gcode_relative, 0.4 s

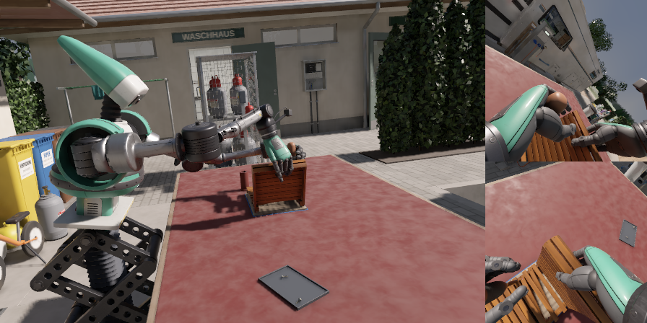R 635 -5 166, 4 47 -88, 37 -83 -42, 0, tips 27 47 124, 19 69 123, 3 51 126, -13 54 120, -28 103 103. L 698 62 205, -23 -97 0, -97 23 1, 26, tips 14 -22 125, 21 -63 126, 4 -63 125, -13 -63 121, -27 -65 109. Base. Camera 359 -1144 481, 12 97 -22, 99 -14 -9

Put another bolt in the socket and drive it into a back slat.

T1 M100 (middle) 0.5 -1.1 -0.5
T2 G91 G1 X-5.6 Y-7.6 Z-0.6 A0.0 B0.0 C0.0 S16.3
